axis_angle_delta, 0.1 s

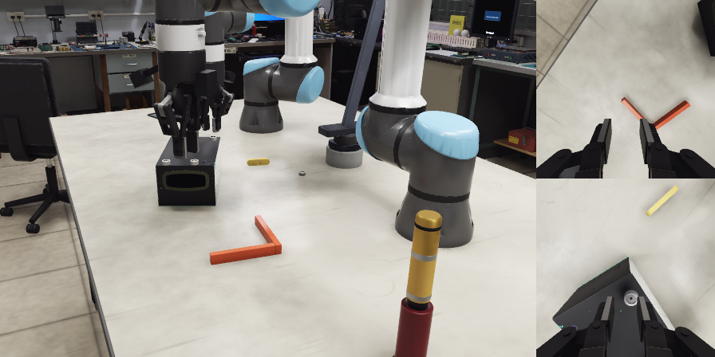R 360 -61 143, 0 0 -100, -56 83 0, 25. L 533 320 220, 0 0 -100, -75 -66 0, 31. Camera 755 1112 471, -40 -84 -36, -91 42 1

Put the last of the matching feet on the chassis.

right position: 0.9 -2.6 1.9; rotation: 0.00 -0.02 -1.00 4.4
left position: -3.8 -2.8 -1.4; rotation: 0.00 0.01 1.00 8.0
